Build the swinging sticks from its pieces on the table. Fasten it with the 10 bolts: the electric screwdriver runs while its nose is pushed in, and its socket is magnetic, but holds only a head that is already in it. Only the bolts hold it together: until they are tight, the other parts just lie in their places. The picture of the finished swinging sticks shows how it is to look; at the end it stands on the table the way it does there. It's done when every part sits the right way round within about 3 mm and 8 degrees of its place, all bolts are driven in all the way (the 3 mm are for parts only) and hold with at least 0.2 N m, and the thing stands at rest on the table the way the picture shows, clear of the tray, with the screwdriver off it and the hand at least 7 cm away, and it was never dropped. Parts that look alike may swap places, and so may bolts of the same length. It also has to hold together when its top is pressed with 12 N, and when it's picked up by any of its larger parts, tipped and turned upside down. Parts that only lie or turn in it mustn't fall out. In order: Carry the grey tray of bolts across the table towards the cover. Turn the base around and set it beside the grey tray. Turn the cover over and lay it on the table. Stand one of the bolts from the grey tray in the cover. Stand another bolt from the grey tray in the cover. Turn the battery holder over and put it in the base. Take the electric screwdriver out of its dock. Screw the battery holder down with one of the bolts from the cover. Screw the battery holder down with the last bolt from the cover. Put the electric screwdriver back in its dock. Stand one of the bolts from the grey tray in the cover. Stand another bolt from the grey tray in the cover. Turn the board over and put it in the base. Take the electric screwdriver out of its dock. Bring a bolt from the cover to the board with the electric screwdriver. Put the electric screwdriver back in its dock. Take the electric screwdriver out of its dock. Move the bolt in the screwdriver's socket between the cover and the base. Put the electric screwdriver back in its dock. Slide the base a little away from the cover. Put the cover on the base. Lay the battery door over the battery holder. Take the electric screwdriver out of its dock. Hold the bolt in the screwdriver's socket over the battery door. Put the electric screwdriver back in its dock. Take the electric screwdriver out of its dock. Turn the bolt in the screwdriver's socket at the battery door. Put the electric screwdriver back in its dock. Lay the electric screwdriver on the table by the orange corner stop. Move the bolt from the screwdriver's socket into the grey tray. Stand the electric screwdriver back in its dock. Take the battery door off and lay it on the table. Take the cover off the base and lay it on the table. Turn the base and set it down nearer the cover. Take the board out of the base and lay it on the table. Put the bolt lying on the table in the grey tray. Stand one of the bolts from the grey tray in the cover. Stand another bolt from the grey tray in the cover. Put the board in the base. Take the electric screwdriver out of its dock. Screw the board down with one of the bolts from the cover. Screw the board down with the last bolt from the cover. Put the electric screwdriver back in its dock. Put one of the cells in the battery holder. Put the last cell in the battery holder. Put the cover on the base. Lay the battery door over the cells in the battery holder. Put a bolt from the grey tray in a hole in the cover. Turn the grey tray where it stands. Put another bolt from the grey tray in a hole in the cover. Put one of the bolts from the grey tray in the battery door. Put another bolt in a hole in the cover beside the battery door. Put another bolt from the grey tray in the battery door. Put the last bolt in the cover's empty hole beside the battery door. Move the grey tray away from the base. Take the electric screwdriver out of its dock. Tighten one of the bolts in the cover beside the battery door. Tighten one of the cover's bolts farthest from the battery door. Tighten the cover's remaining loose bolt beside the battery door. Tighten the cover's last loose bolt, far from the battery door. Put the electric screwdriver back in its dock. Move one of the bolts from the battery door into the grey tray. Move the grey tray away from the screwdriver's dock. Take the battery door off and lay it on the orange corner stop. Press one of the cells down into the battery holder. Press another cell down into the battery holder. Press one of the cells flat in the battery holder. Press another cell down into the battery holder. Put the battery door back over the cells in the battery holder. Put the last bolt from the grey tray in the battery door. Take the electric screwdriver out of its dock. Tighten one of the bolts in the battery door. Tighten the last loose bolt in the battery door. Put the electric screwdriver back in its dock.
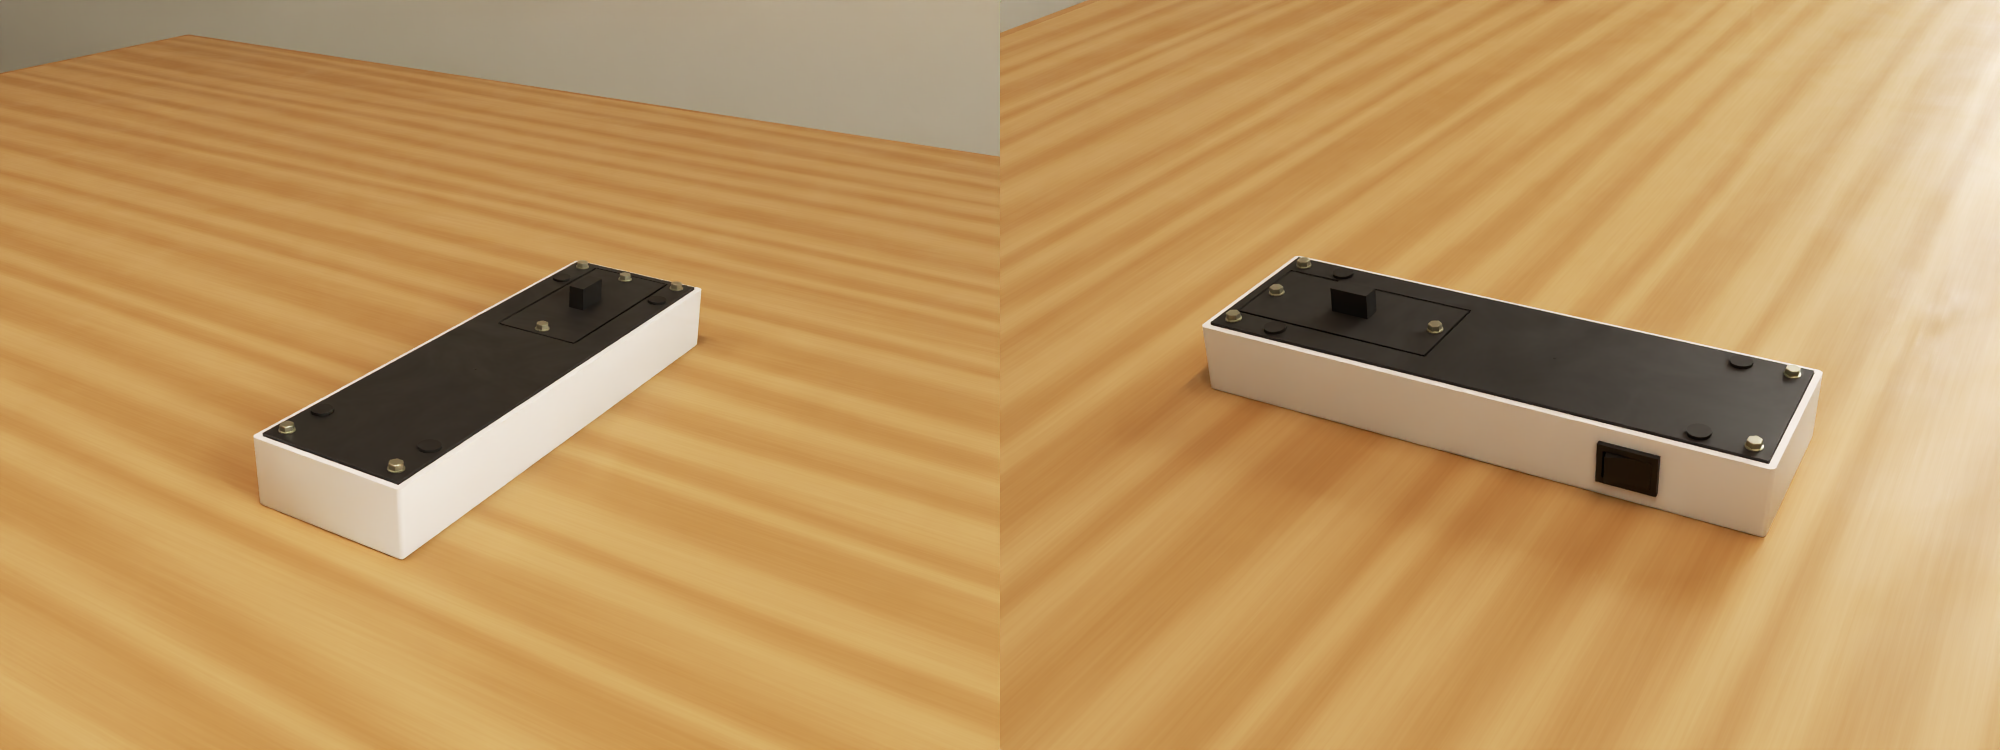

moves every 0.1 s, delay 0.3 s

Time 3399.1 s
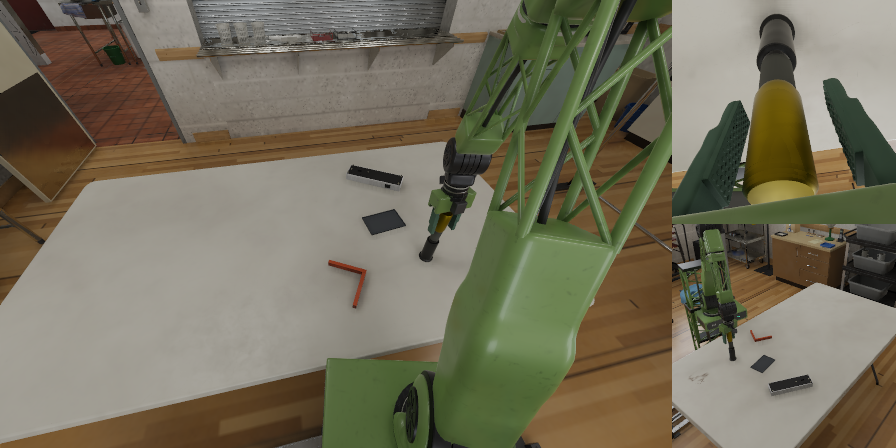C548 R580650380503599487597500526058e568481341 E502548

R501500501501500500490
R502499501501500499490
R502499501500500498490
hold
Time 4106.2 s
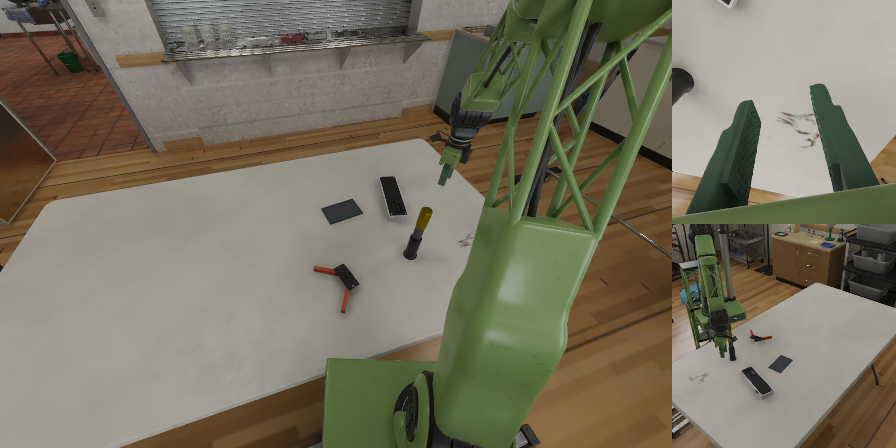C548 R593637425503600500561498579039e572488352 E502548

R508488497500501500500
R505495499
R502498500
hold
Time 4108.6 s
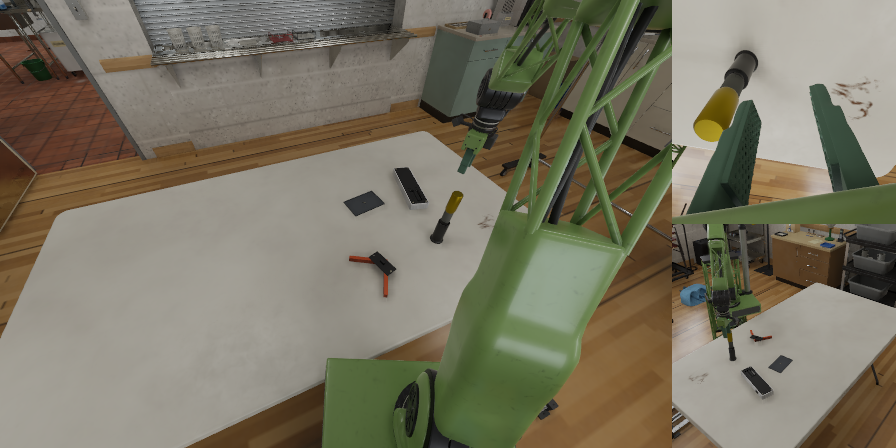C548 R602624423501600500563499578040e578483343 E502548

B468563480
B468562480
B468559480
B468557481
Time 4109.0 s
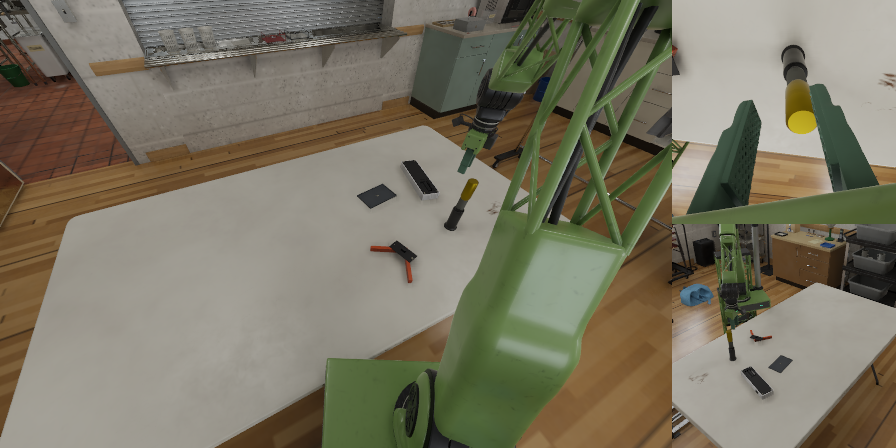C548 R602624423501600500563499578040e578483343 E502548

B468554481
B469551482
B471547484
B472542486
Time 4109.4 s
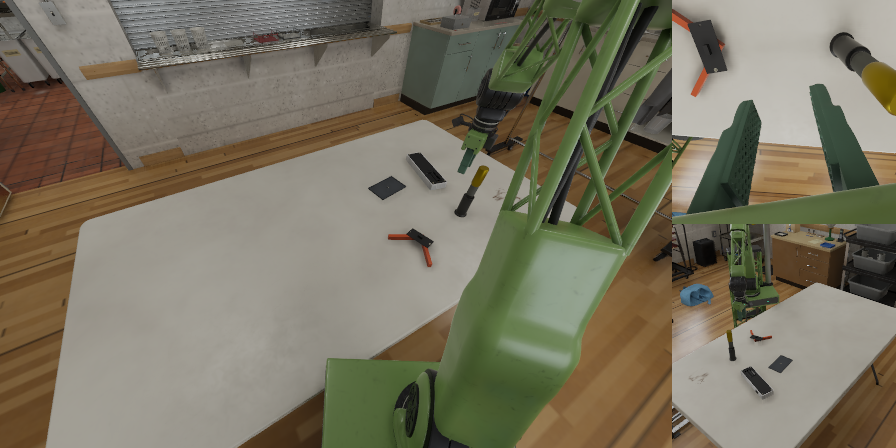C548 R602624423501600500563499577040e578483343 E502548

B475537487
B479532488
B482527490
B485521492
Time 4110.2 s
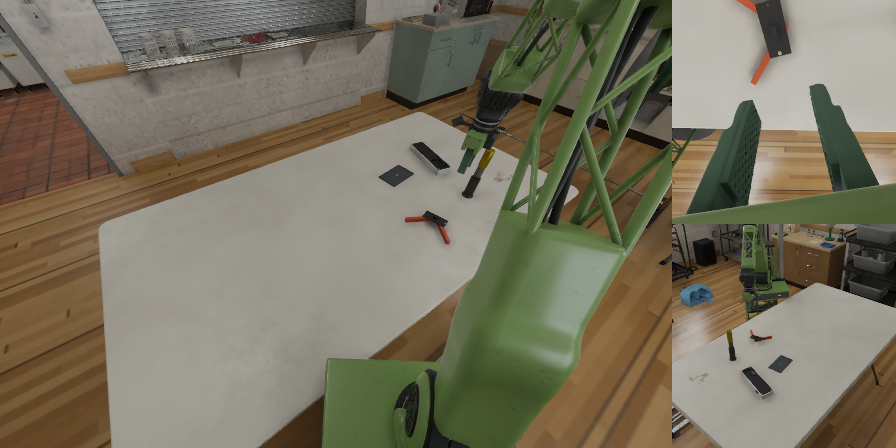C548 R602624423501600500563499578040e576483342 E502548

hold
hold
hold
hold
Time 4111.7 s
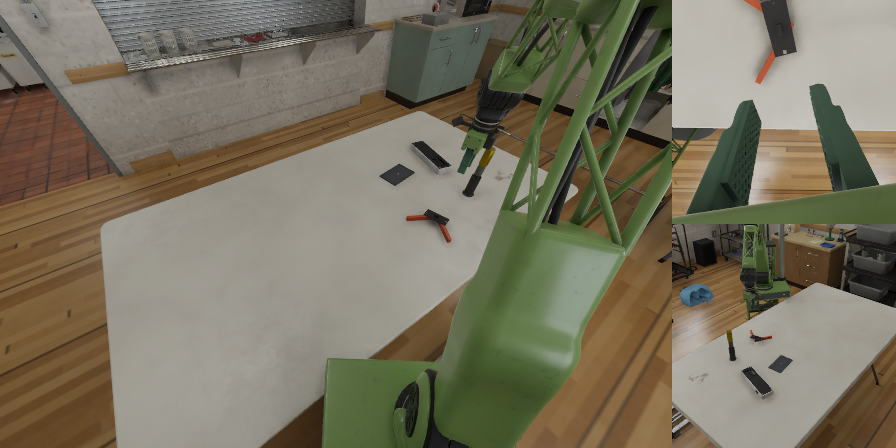C548 R602625423501600500563499578040e576483342 E502548

R498544499
R499545499
R499545498
R499545498
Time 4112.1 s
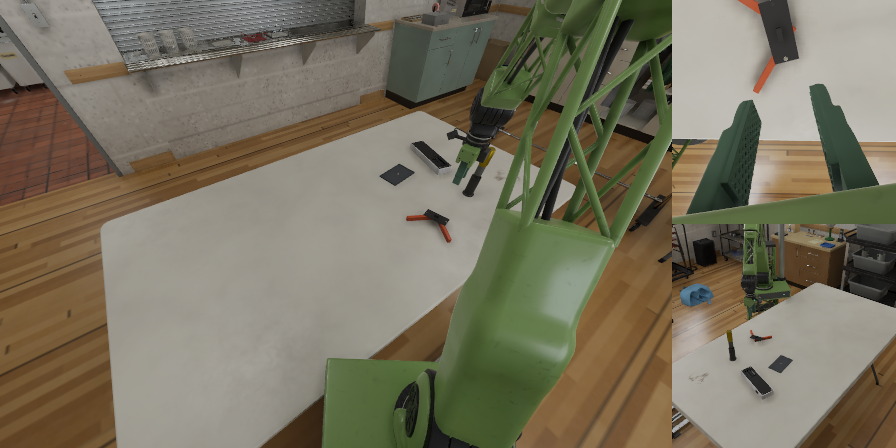C548 R602638423501600500563499577040e578488349 E502548

R500541499
R500534500
R500524500
R500515501
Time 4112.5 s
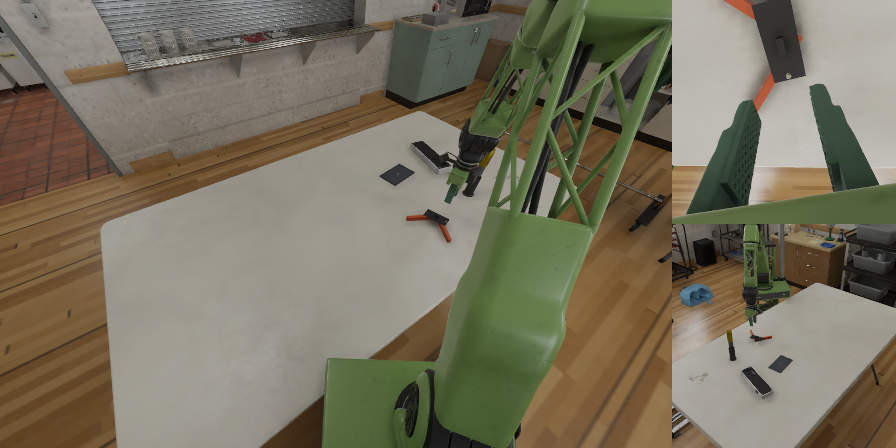C548 R601658422501600500563499577040e582497362 E502548

R501507500
R501502500
R500500500
hold
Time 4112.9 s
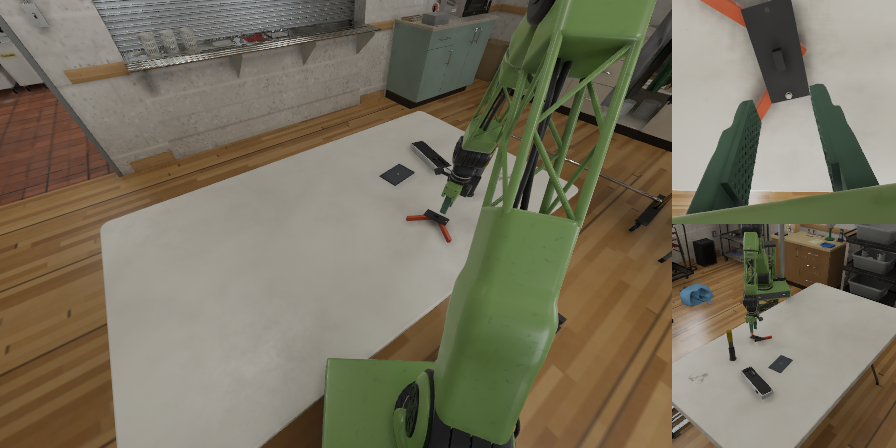C548 R602670422501600500563499577040e584504370 E502548

hold
hold
hold
hold
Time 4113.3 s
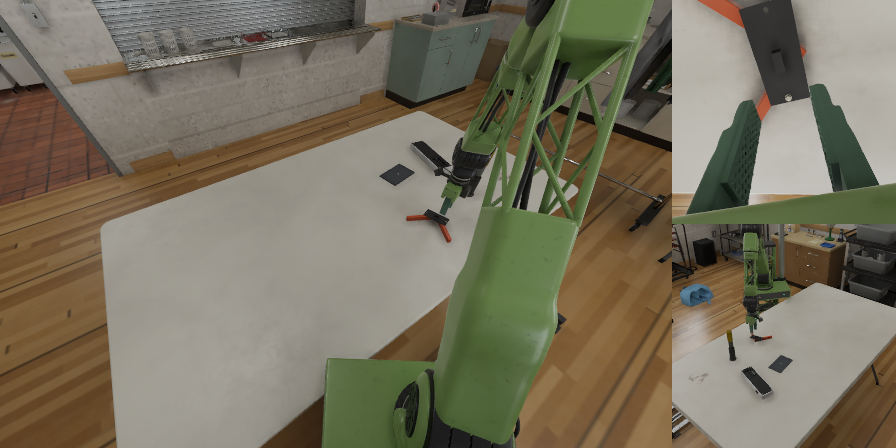C548 R602670422502600500563499577040e585504370 E502548

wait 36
R500501500500500500489
R497508503
R493517506500501500485
R492520506
R493517504
R495513503
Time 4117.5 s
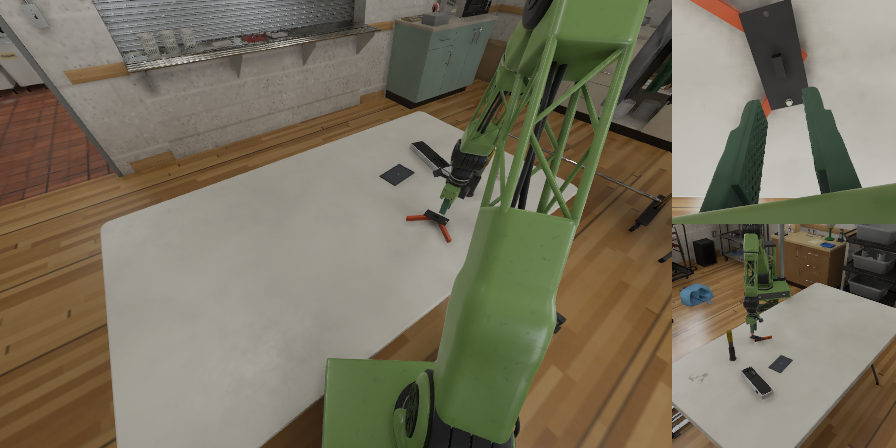C548 R601673423502600500564499577024e585505372 E502548

R497511502
R499509501
R500507500
R500506500
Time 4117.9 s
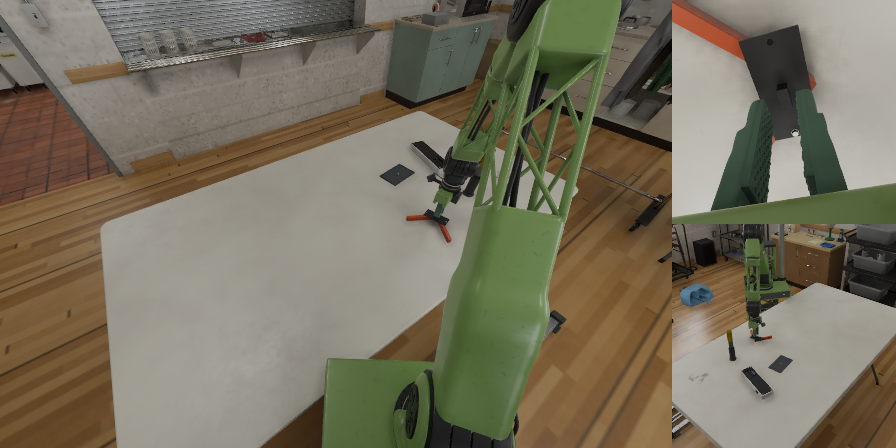C548 R598680425502600500564499577020e584511378 E502548

R500505500
hold
hold
R500500500500500500480
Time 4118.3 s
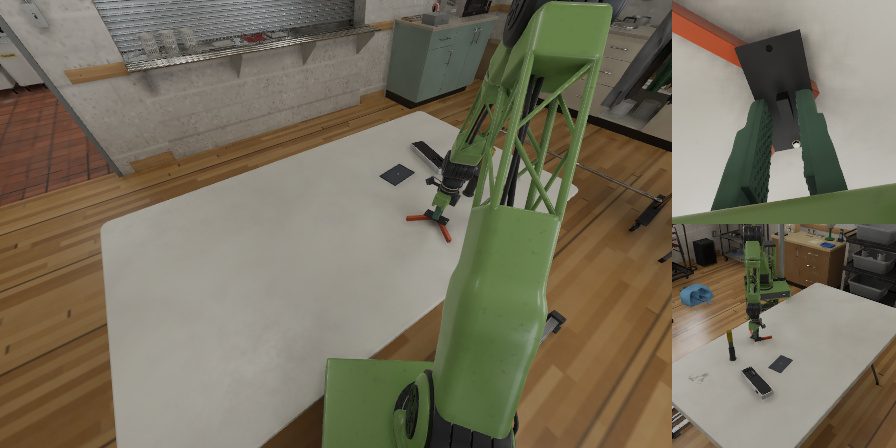C548 R598683425502600500564499577020e584513380 E502548

hold
hold
hold
hold
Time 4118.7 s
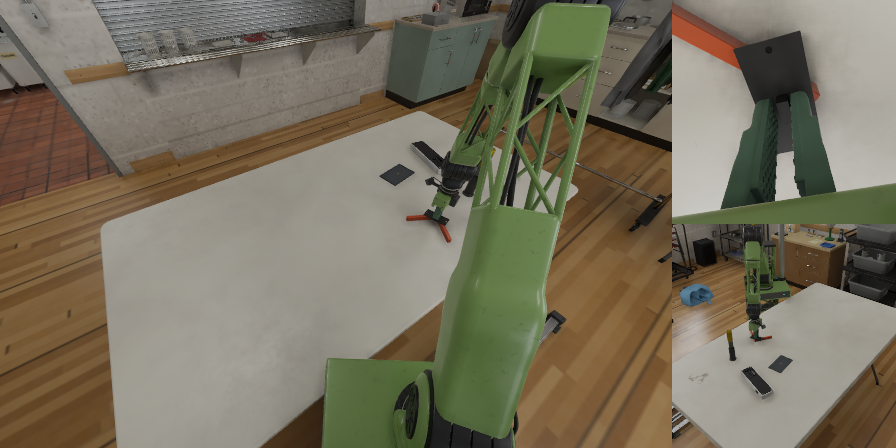C548 R598684425502600500564499577007e585514380 E502548

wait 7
R500493500
R500483500
R499478501501504500500
R499479502500510500500
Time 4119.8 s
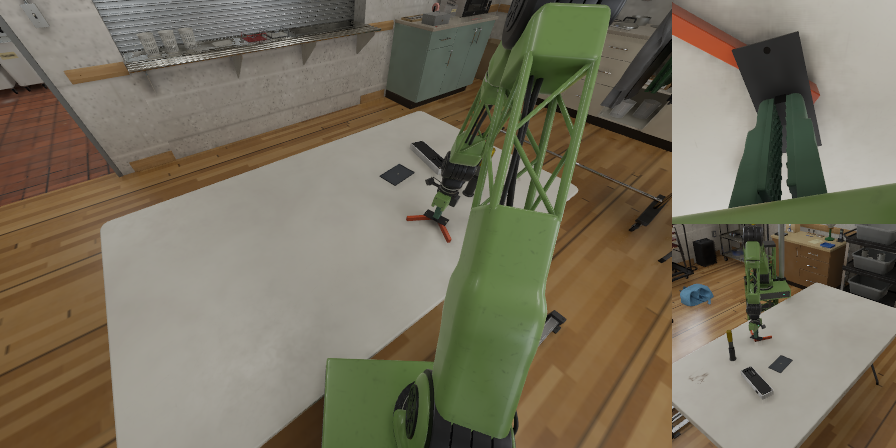C548 R598684425502600500564499577007e585514380 E502548

R499487503500516500500
R498495505500522500500
R497500505500525500500
R498502505500525500500
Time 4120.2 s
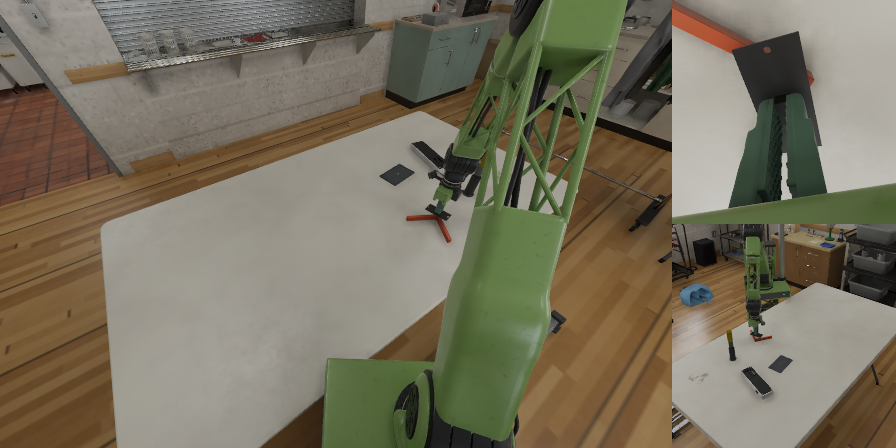C548 R598675425502600500570499572007e583508375 E502548

R498502505500526500500
R498502505500526500500
R498501505500524500500
R499500505500522500500
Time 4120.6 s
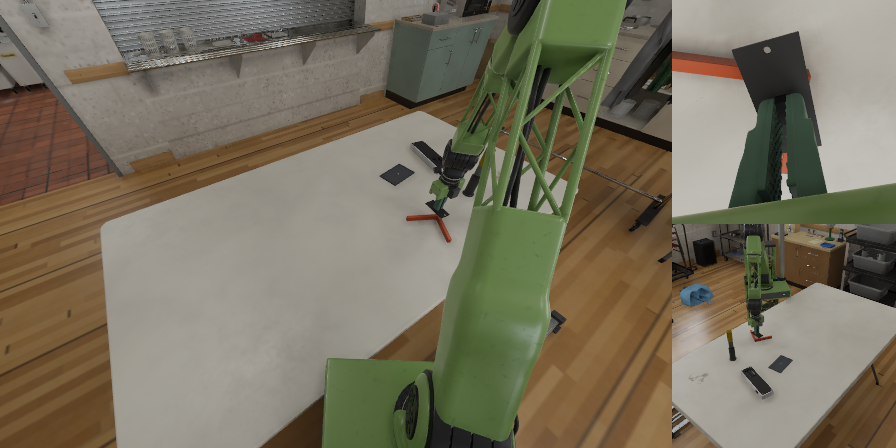C548 R597674428501600500591499542007e582508375 E502548

R499500503500517500500
R499501501500512500500
R499501501500507500500
R500501501500503500500
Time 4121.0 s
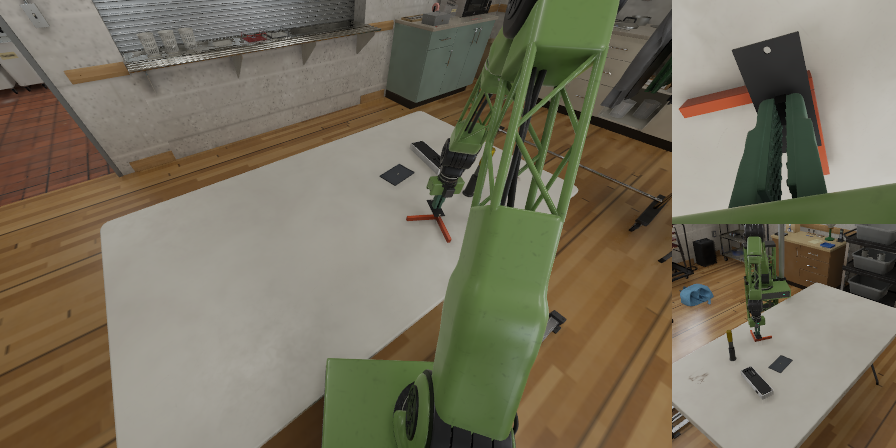C548 R596675430501600499600499506007e581509377 E502548

hold
hold
hold
hold
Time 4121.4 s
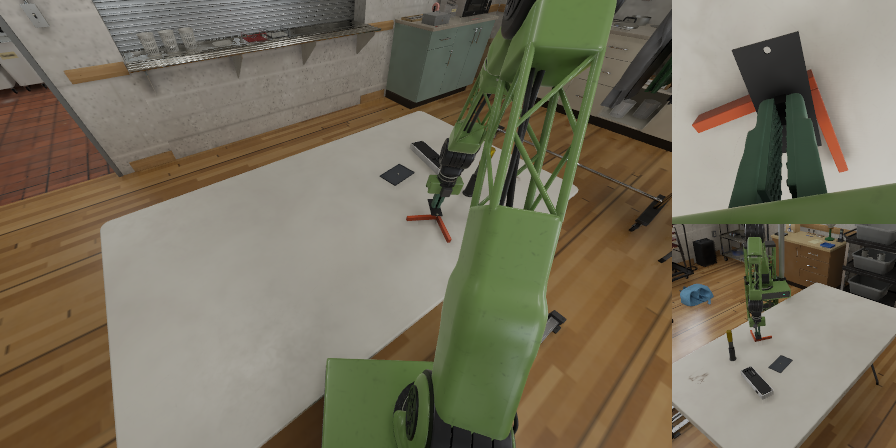C548 R596675431500600499600500493007e581509377 E502548

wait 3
B501498501
R500500500500501500500 B504493504
B509488507
R500500501 B514482510
B517475513
B521470515
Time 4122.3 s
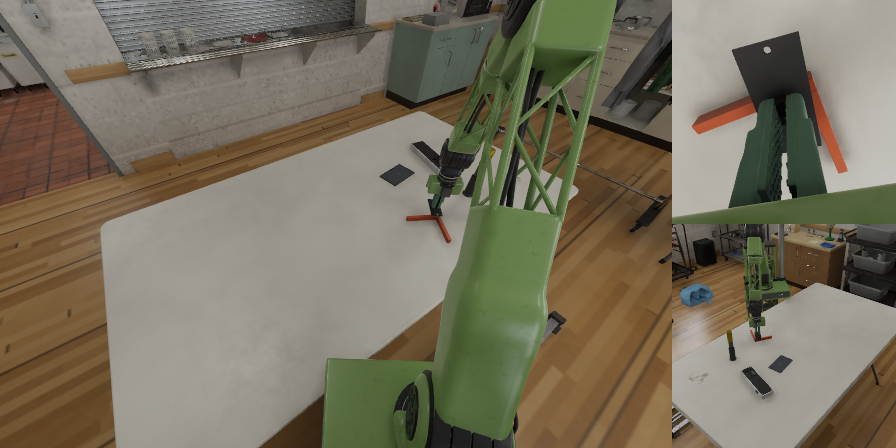C548 R596675431500600499600499493007e581509377 E502548

B524466518
B526460521
B529455523
B531451525
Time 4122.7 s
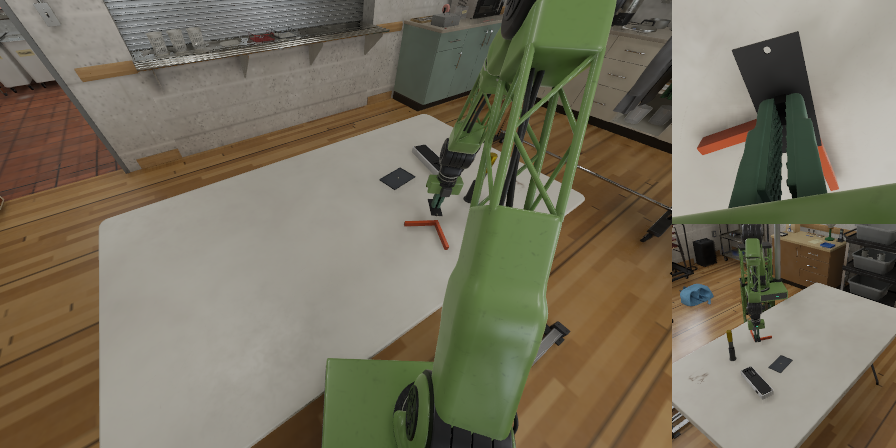C548 R596675431500600499600500492007e581509377 E502548

B532447527
B532444528
B532441529
B532439530
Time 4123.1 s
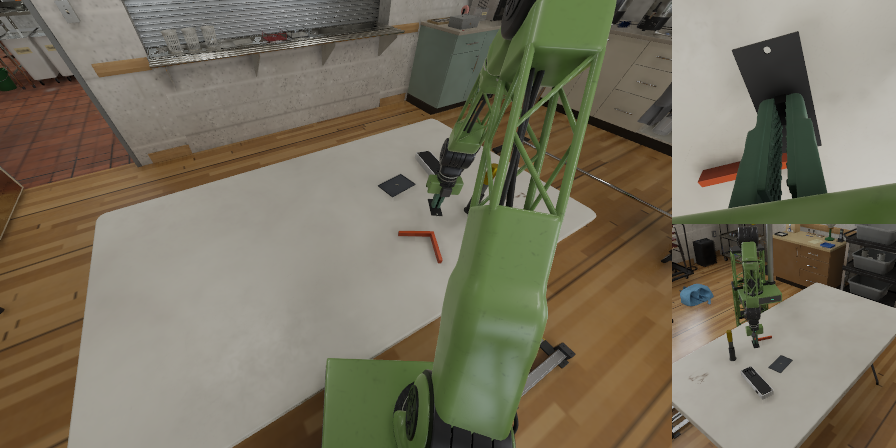C548 R595675431500600499600499493007e581509377 E502548

B530438531
B528437530
B527437530
B526437529
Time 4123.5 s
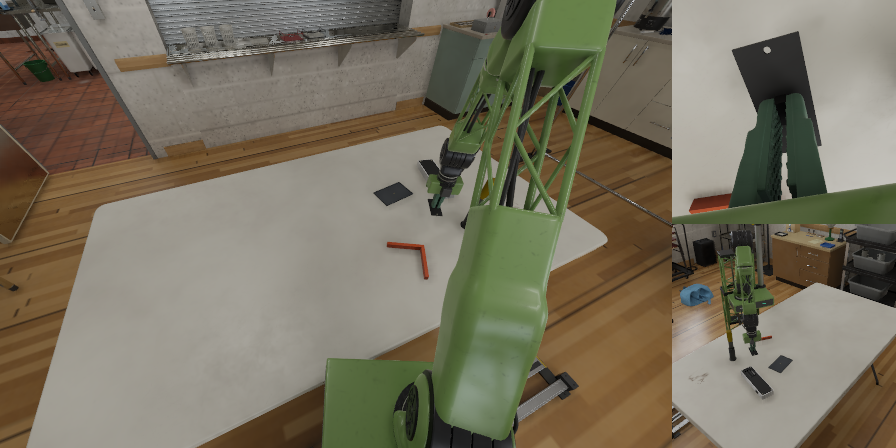C548 R595675431500600499600500493007e581509377 E502548

B523439528
B520442527
B518445526
B515449524
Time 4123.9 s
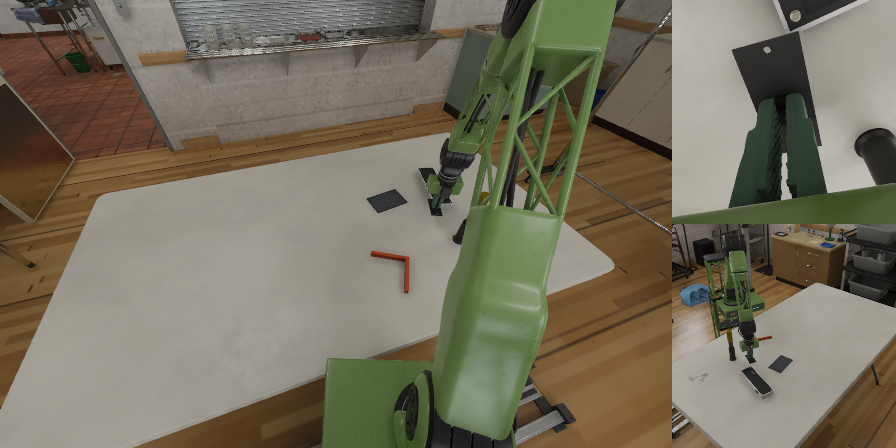C548 R596675431500600499600499493007e581509377 E502548

B513453521
B511459518
B509464516
B507471513
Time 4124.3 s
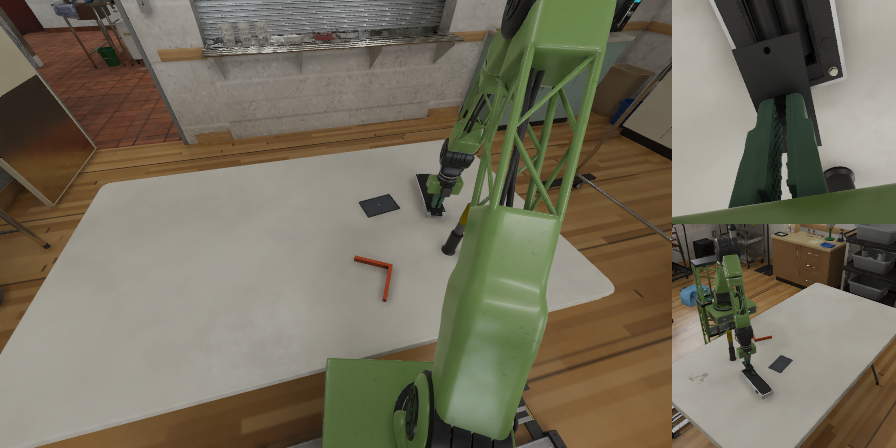C548 R595675431500600499600500493007e581509377 E502548

B505477510
B503484507
B502491505
hold
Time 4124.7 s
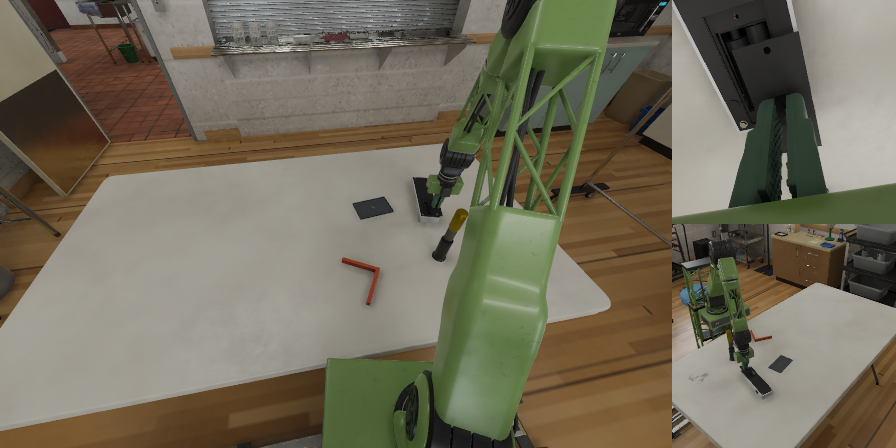C548 R595675431500600499600500493007e581509377 E502548

hold
hold
hold
hold
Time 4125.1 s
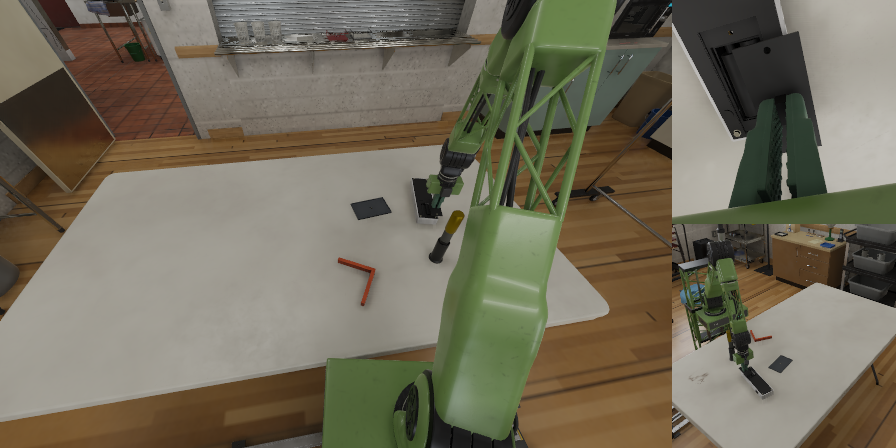C548 R596675431500600499600500493007e581509377 E502548

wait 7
R503501500
R509502499500501500500
R511502499
R510501500
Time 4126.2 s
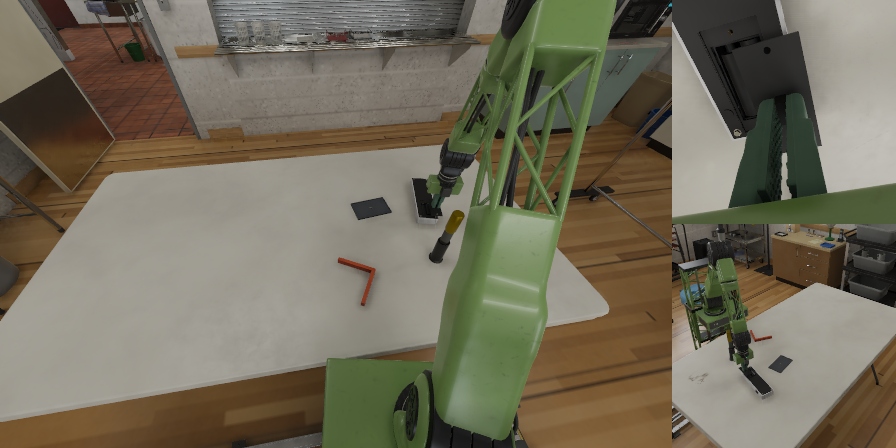C548 R596675431500600499600500493007e581509377 E502548

R506501500
R503501500
hold
hold
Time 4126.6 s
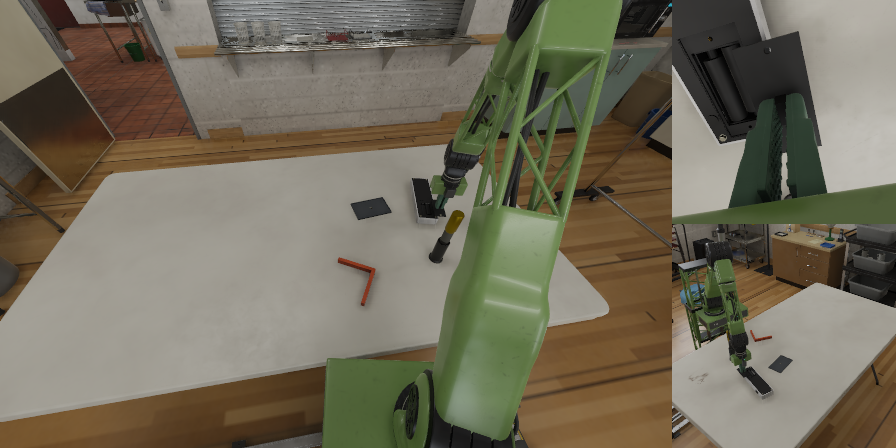C548 R600676431500600499600500492007e584510377 E502548

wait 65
R499500501
R491501504499501498500
R482502506498500496500
R478502507498500495500
R481501506498500495500
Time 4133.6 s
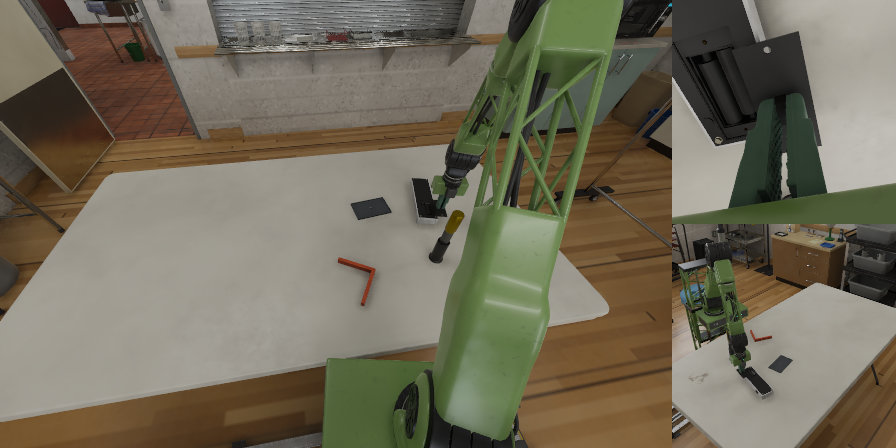C548 R600676431500600499600500492007e584510377 E502548

R487502505
R492504503499500499500
R497505501
R499505500
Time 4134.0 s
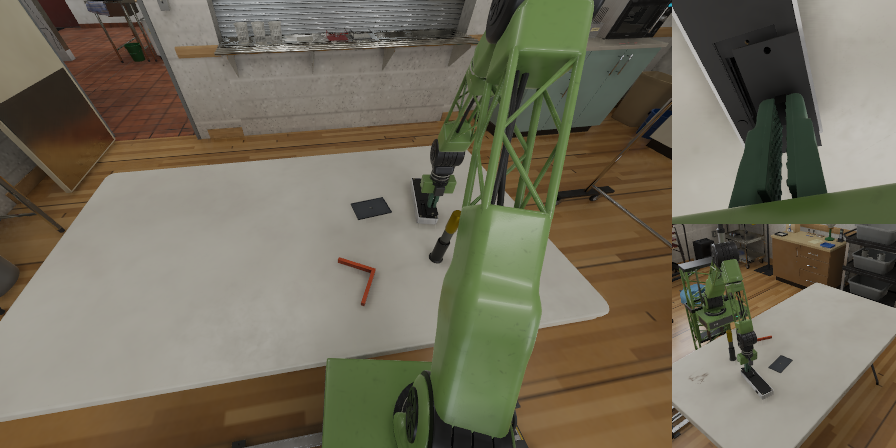C548 R592677433507600496599493491007e576511381 E502548

R500504499
R500503500
R500502500
hold
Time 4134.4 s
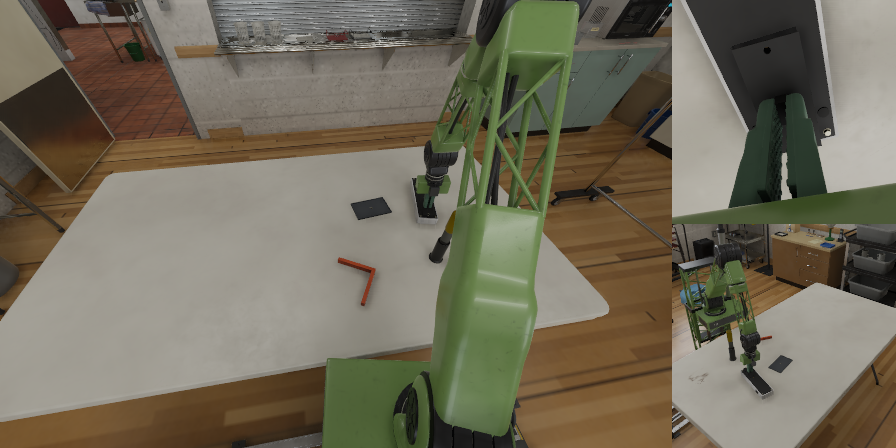C548 R590679434508600495599492491007e574513383 E502548

hold
R499500501
hold
R499499501
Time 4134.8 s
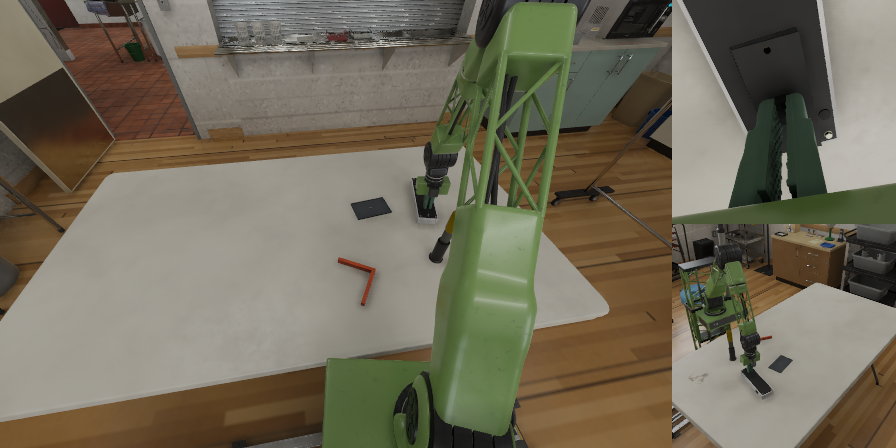C548 R590680434508600495599492491007e574514383 E502548

R499500500500500502500
R499501500501500504500
R500501501501500506500
R500500501501500506500
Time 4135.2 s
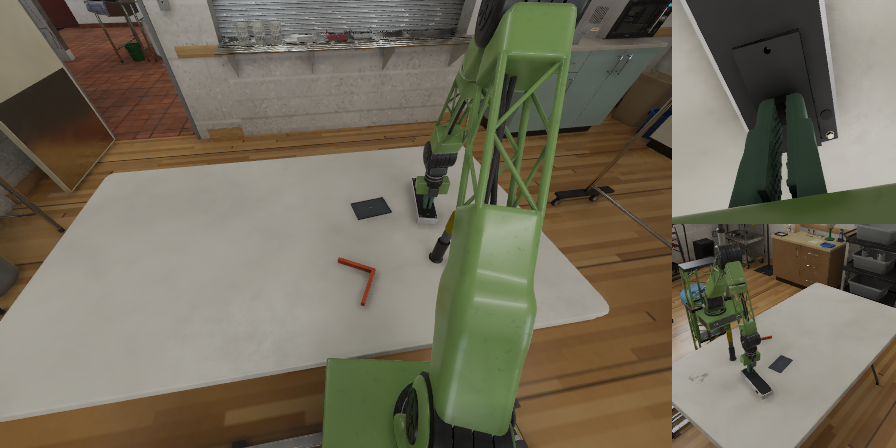C548 R589679434507600495599492491007e574514383 E502548

R500501500502500503500
R499501500502500501500
R499501500502500500500
R500501501502500500500
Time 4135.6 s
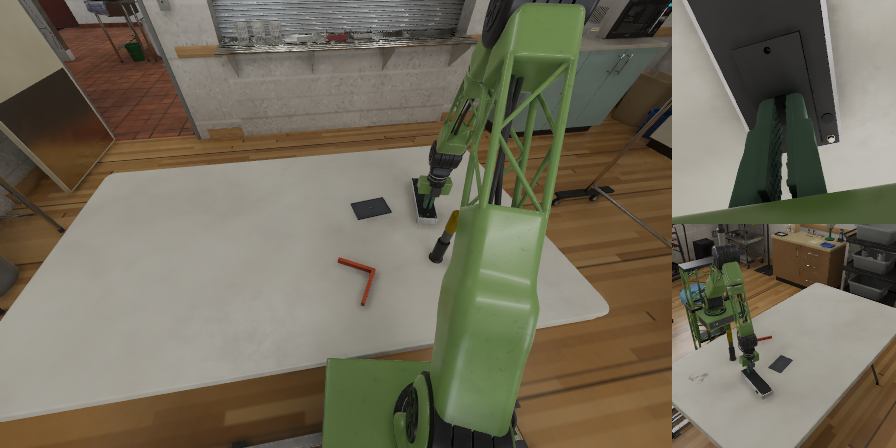C548 R589680435500600497600500491007e577514383 E502548

R500501500502500500500
R501500499
R501500499
R502500498
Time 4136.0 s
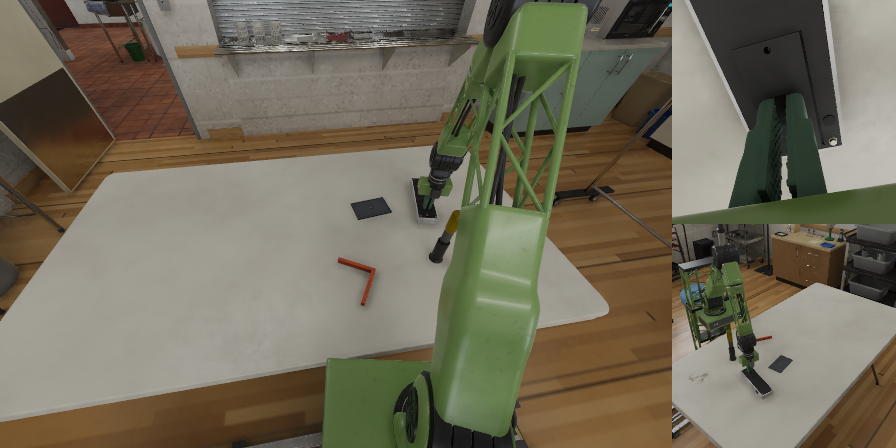C548 R589680435500600500600500491007e577514382 E502548

hold
R501500499
hold
R500501501
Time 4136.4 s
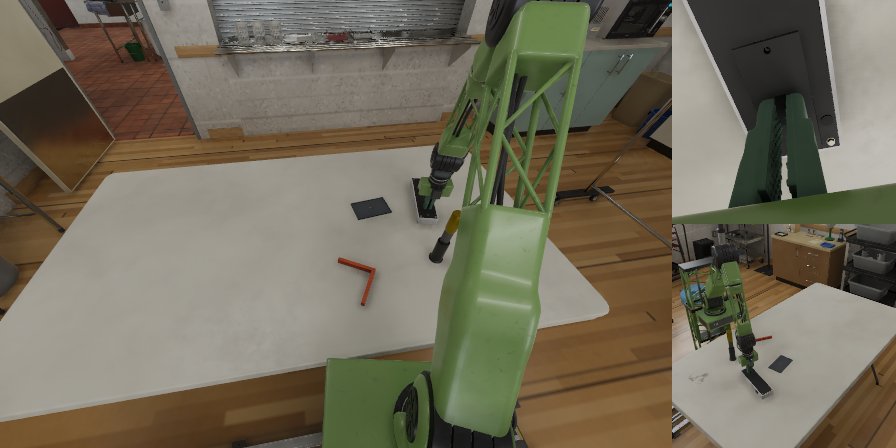C548 R590680434500600501600500492007e578513382 E502548

R499502502
R498502502
R498502501
hold
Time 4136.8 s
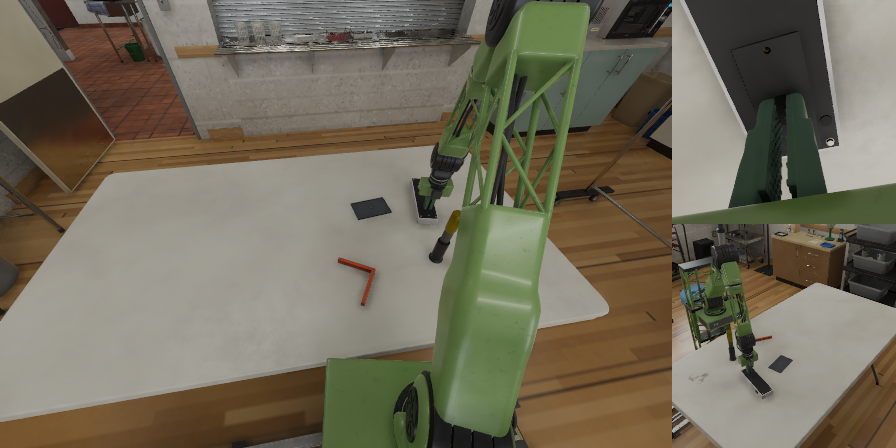C548 R590680435500600500600500491007e578513382 E502548

hold
hold
hold
hold
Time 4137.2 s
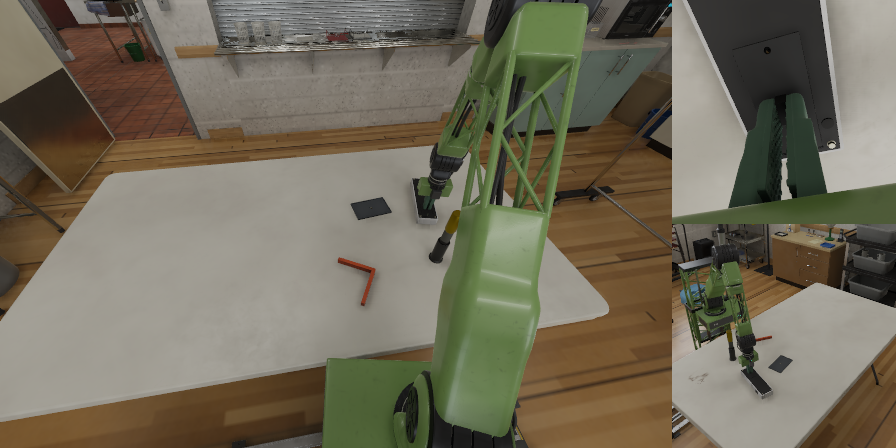C548 R589681435500600501600500491007e577513382 E502548

hold
hold
hold
hold
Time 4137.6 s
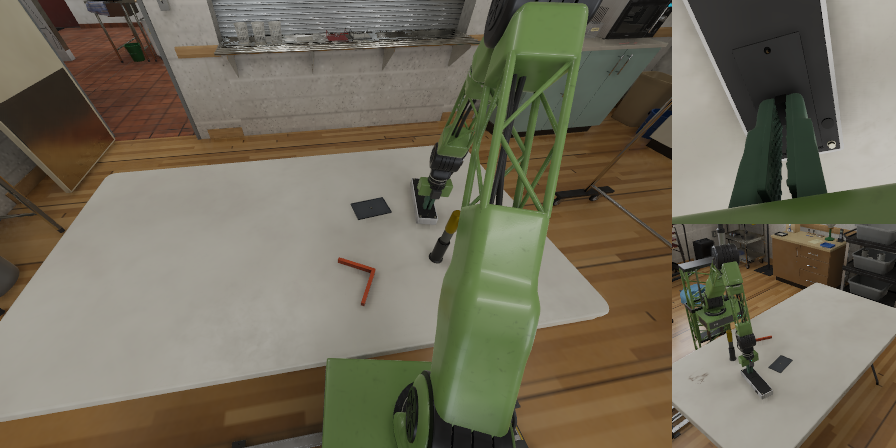C548 R589681435500600501600500491007e577513382 E502548

hold
hold
hold
hold
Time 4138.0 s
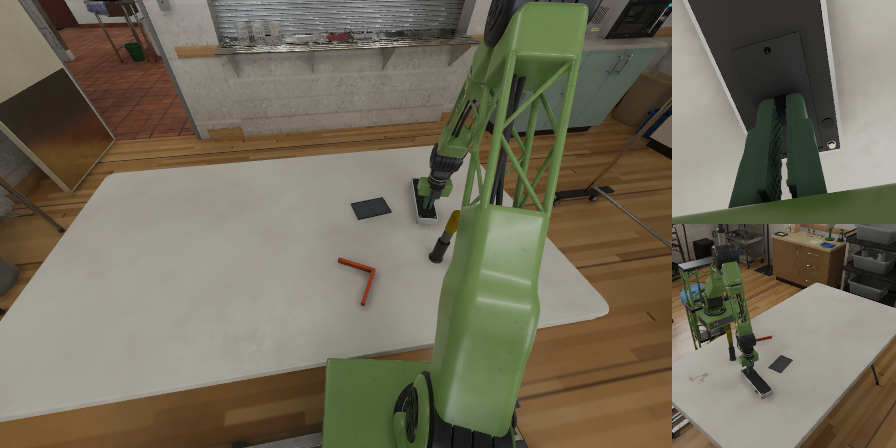C548 R589681435500600501600500491007e577513382 E502548

hold
hold
hold
hold
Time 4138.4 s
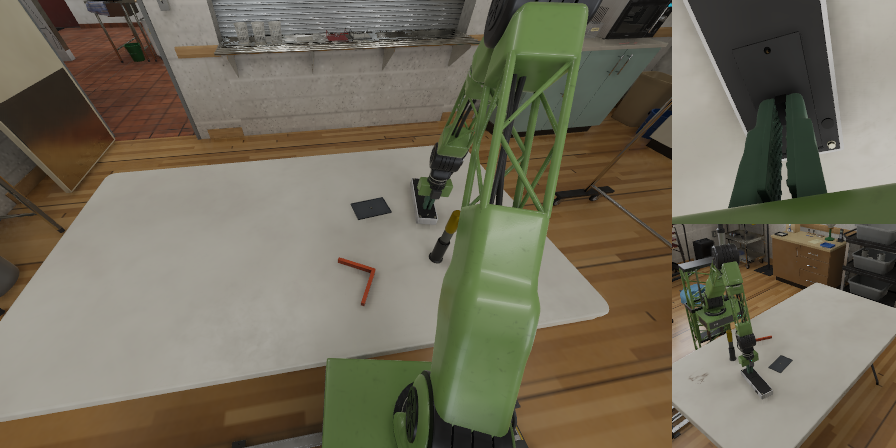C548 R589681435500600501600500491007e577513382 E502548

hold
hold
hold
hold
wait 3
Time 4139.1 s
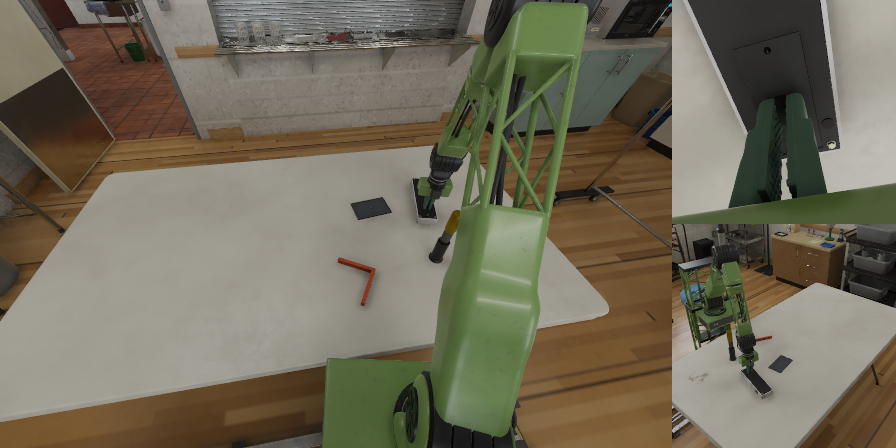C548 R589681435500600501600500491007e577513382 E502548

hold
hold
hold
hold
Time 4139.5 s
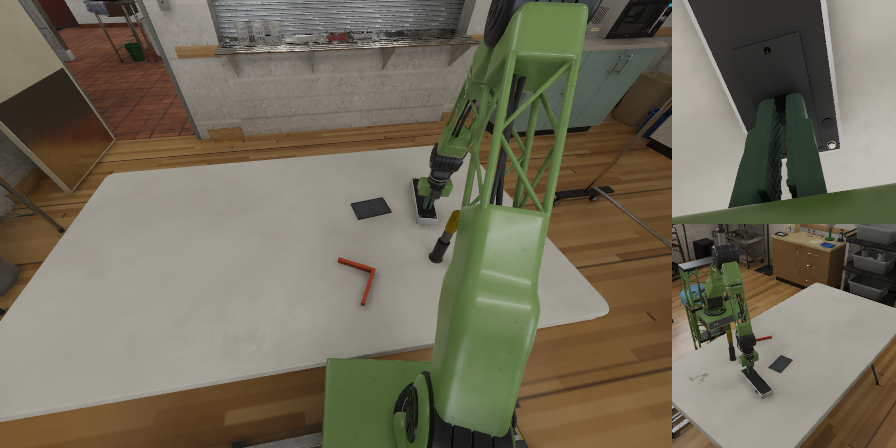C548 R589681435500600501600500491007e577513382 E502548

hold
hold
hold
hold
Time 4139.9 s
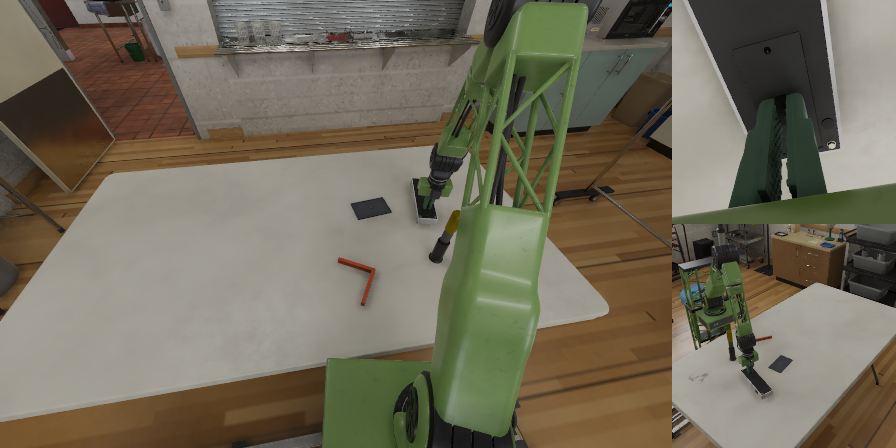C548 R589681435500600501600500491007e577513382 E502548

hold
hold
hold
hold
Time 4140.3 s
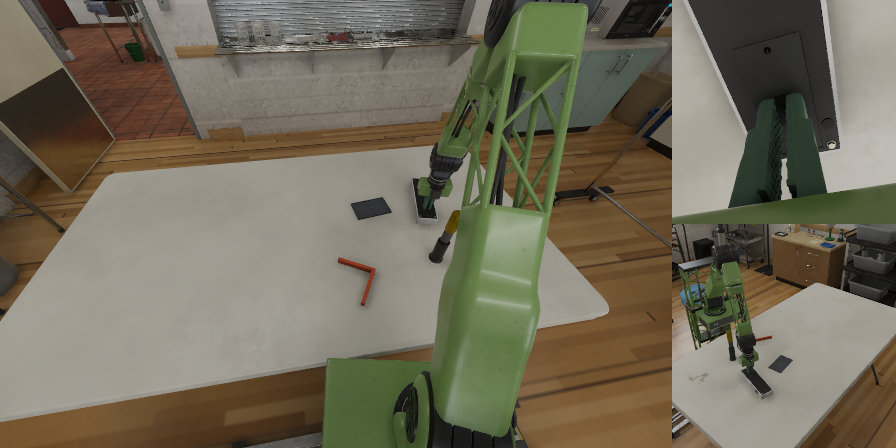C548 R589681435500600501600500491007e577513382 E502548

hold
hold
hold
hold
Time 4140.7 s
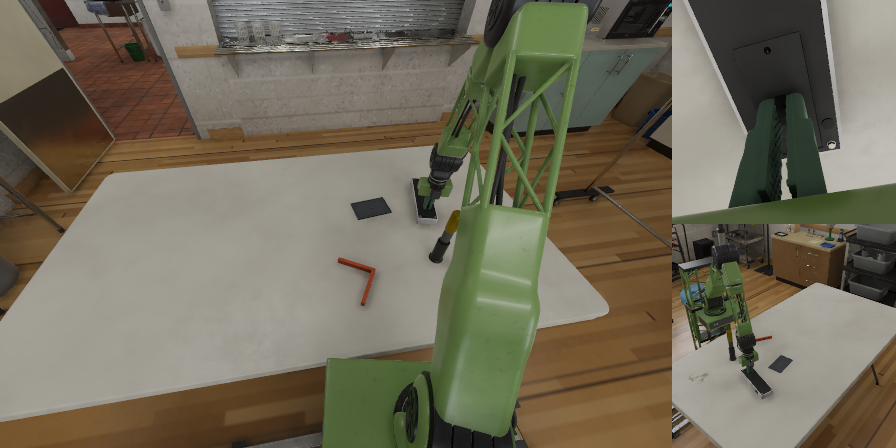C548 R589681435500600501600500491007e577513382 E502548

hold
hold
hold
hold
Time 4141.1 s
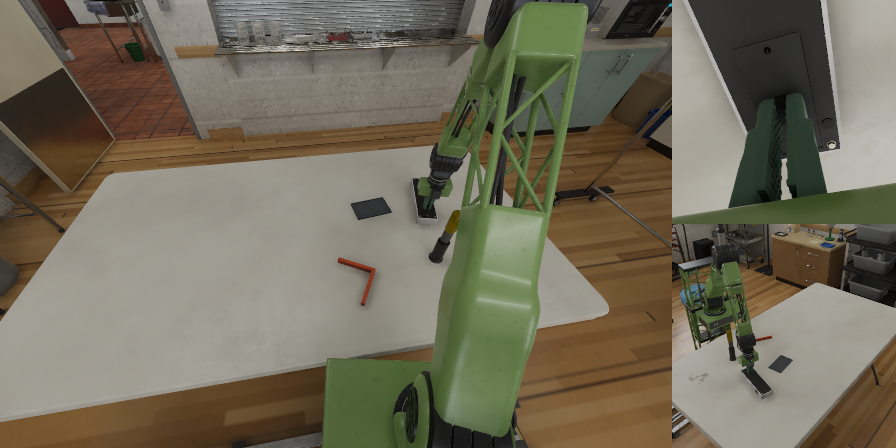C548 R589681435500600501600500491007e577513382 E502548

hold
hold
hold
hold
